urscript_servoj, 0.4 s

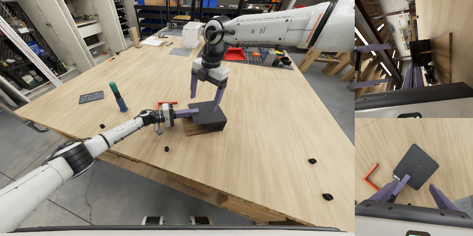R joints 112 17 -116 71 -64 80 96, 551 -114 172, 0 0 -100, -76 -65 0, 109. L joints 50 15 -67 51 -21 48 157, 577 -96 84, 18 -98 1, 0 -1 -100, 2. Torso joints 306. Base. Head 0 48. Camera 149 0 513, 67 0 -74, 0 -100 0
servoj([1.9481, 0.3017, -2.0211, 1.2375, -1.1148, 1.3984, 1.6785]) # right
rq_move(37) # right
servoj([0.8645, 0.2572, -1.1714, 0.8902, -0.3701, 0.8446, 2.7419]) # left
rq_move(252) # left
set_torso([0.306])
set_base([0.000, 0.000, 0.0000])
set_head([-0.0017, 0.8385])

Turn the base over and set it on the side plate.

servoj([1.9487, 0.3020, -2.0212, 1.2388, -1.1150, 1.3982, 1.6795]) # right
servoj([0.8563, 0.2640, -1.1665, 0.9047, -0.3673, 0.8378, 2.7349]) # left
rq_move(255) # left
set_base([0.000, 0.000, 0.0001])
